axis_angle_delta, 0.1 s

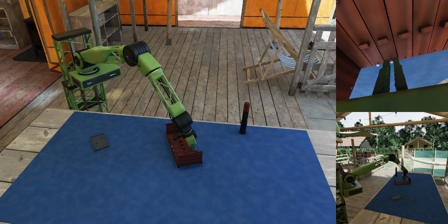R 1110 104 28, 15 26 -95, -88 48 0, 11. Base. Camera 1899 -780 1097, -63 54 -56, 67 74 -3

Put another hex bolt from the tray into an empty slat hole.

position: -2.8 -1.6 2.0; rotation: -0.87 0.46 0.16 5.5; gripper: 2.4
base: 0.0 0.0 0.0
